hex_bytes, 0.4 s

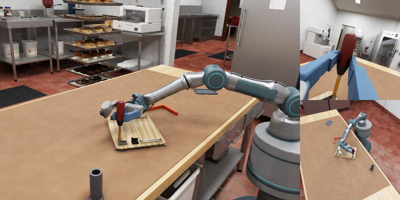R -104 463 1001, -35 -15 -93, -94 -1 35, 30. Base. Camera 609, 2 36 93, 100 -7 0

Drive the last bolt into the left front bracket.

7F7802800800800800FEF800800800
